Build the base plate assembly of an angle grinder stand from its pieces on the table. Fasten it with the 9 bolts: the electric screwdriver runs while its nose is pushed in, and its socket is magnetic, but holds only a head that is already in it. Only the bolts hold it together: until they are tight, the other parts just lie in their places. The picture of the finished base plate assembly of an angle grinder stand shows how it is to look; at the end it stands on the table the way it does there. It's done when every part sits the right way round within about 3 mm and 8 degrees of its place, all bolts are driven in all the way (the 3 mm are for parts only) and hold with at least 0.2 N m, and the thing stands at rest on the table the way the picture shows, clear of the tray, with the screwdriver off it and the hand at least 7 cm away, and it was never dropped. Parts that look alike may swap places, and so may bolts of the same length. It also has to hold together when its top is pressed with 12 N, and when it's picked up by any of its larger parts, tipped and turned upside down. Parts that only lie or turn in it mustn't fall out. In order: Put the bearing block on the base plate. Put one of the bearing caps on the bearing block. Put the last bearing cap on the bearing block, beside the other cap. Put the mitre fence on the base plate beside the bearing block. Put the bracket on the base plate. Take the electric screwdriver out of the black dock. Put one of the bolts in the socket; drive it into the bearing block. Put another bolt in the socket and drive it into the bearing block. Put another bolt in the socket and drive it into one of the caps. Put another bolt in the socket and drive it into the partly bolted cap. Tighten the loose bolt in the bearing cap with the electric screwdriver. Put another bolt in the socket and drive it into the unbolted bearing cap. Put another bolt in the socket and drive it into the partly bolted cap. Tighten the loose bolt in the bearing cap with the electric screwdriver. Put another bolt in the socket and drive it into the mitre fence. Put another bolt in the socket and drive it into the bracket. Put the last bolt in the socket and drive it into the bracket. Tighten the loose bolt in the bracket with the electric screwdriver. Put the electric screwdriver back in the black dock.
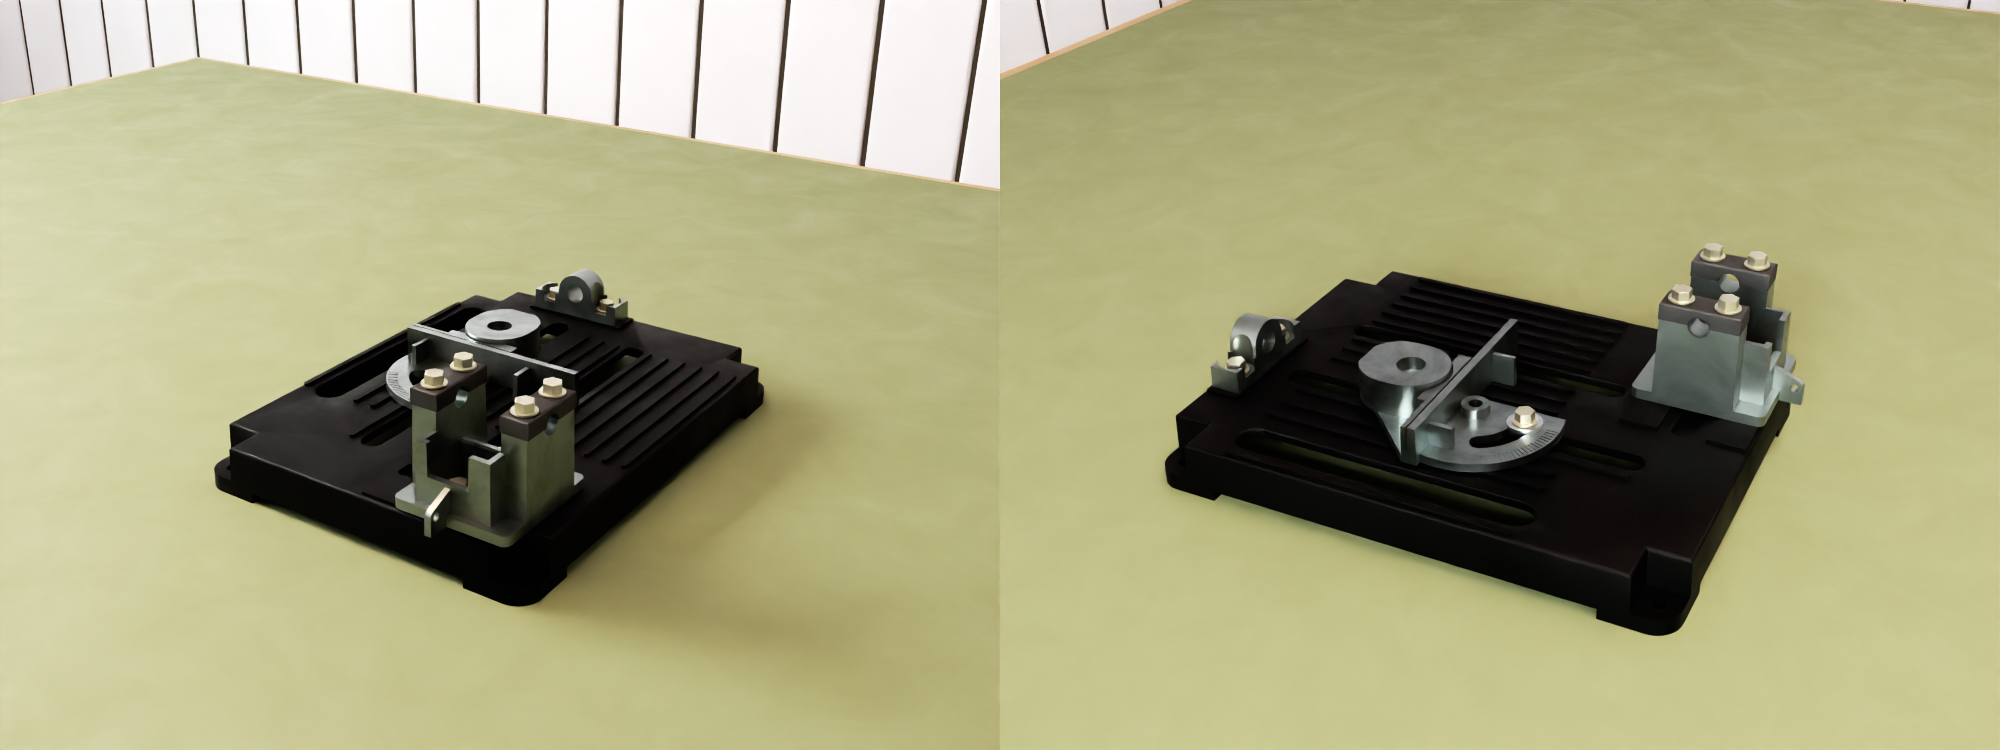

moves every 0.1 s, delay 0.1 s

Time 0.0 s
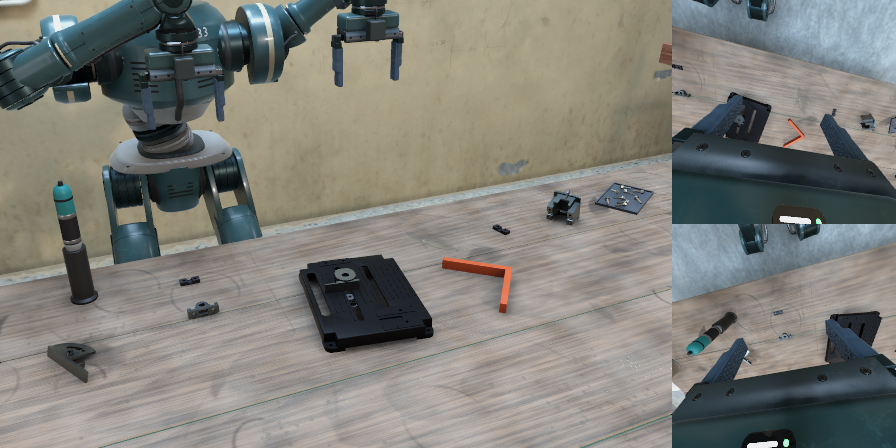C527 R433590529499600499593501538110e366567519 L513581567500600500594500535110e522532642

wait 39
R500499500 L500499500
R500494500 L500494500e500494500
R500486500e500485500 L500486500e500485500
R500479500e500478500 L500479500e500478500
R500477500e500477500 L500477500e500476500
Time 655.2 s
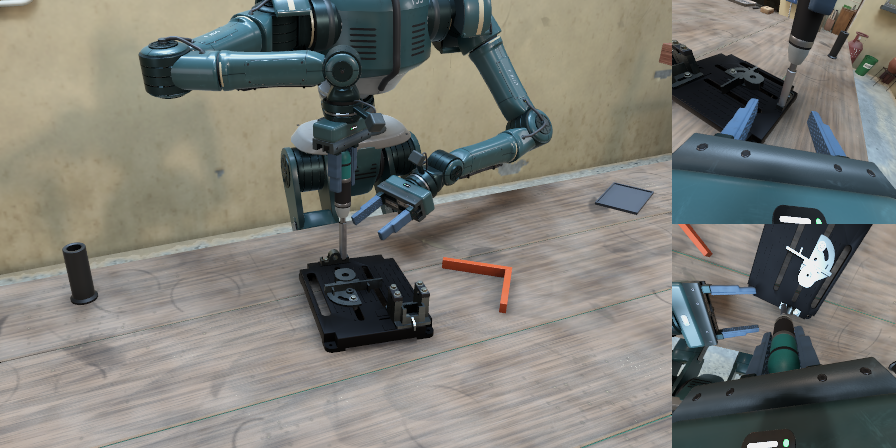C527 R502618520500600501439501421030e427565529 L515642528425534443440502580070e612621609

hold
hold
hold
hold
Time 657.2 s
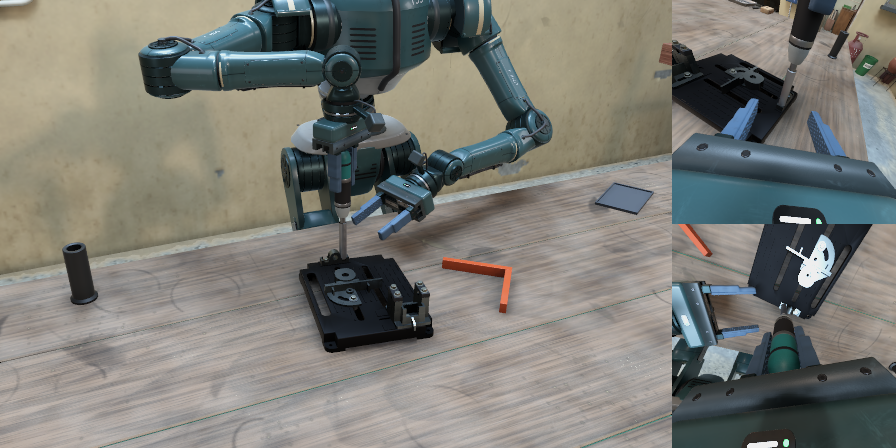C527 R502618520500600501439501421030e427565529 L515642528425534443440502580070e612621609

hold
hold
hold
hold
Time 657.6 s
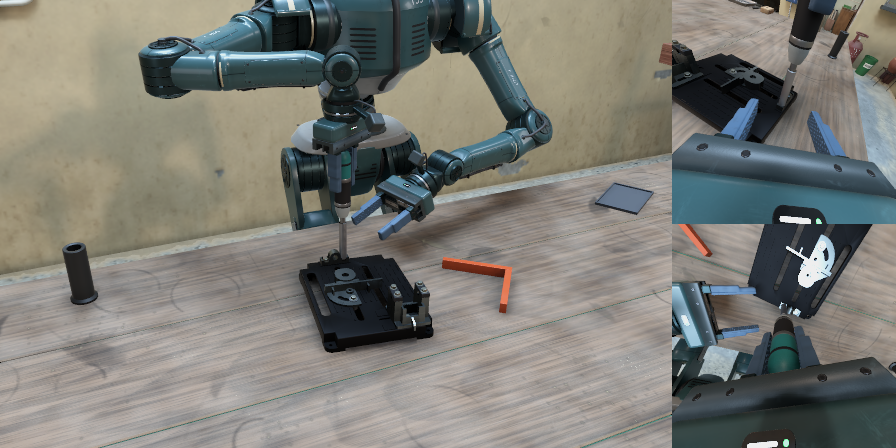C527 R502618520500600501439501421030e427565529 L515642528425534443440502580070e612621609

hold
hold
hold
hold
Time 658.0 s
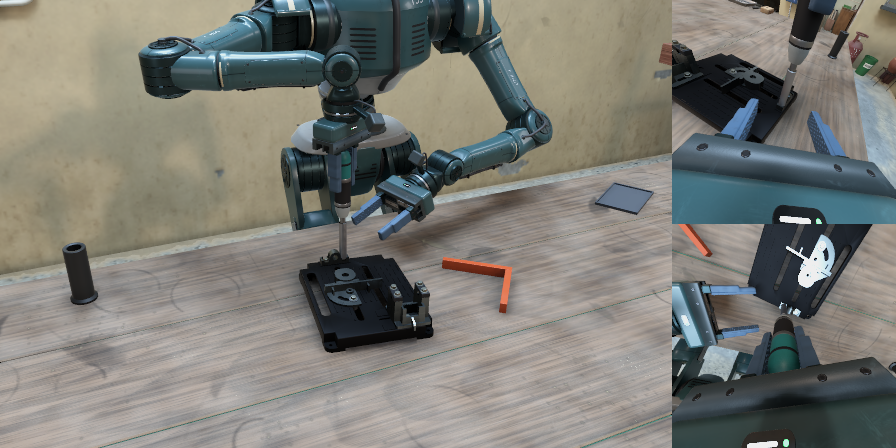C527 R502618520500600501439501421030e427565529 L515642528425534443440502580070e612621609

hold
hold
hold
hold
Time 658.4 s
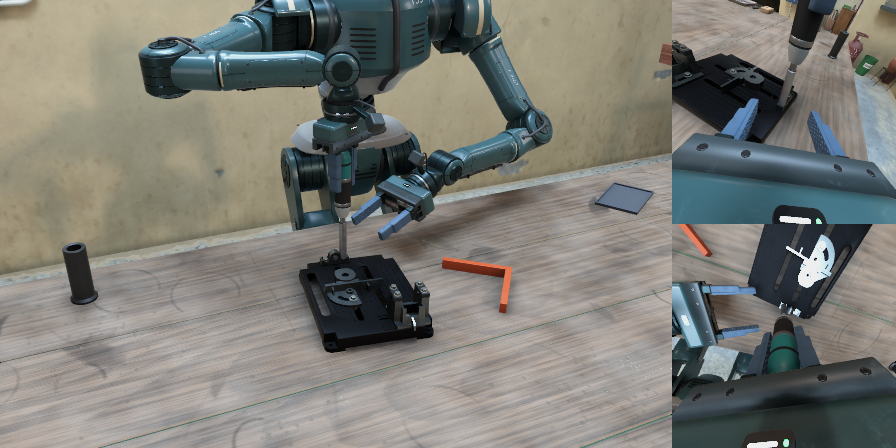C527 R502618520500600501439501421030e427565529 L515642528425534443440502580070e612621609

hold
hold
hold
hold
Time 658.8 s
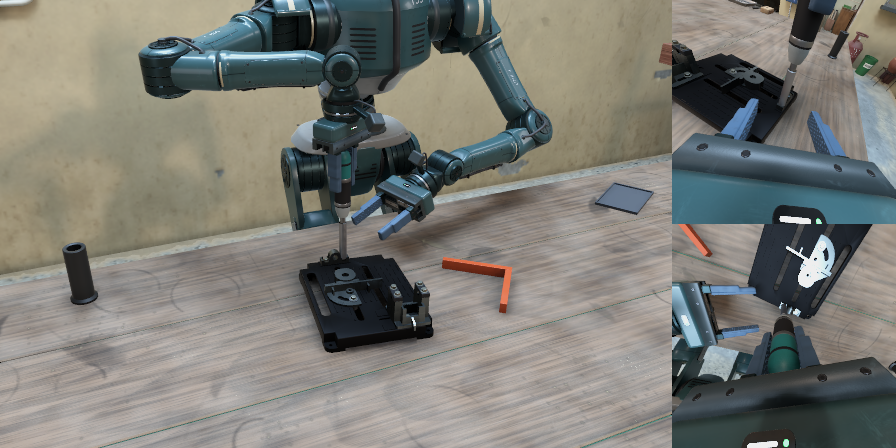C527 R502618520500600501439501421030e427565529 L515642528425534443440502580070e612621609

hold
hold
hold
R500500500
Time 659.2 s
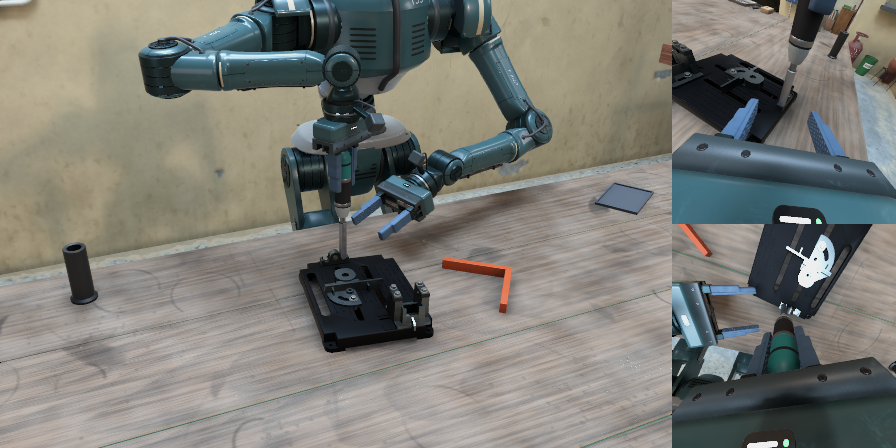C527 R502618520500600501439501421030e427565529 L515642528425534443440502580070e612621609

R500502501
R499503501
R499504500
R499505500
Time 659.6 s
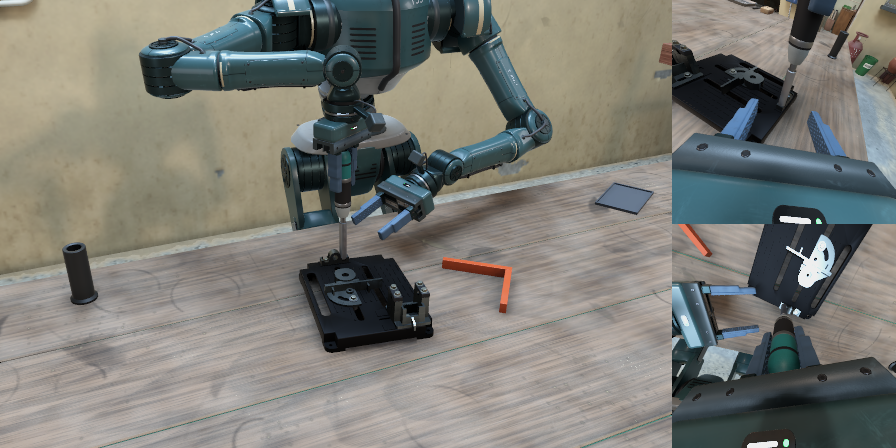C527 R502618520500600501439501421030e427565529 L515642528425534443440502580070e612621609

hold
hold
R499504500
hold
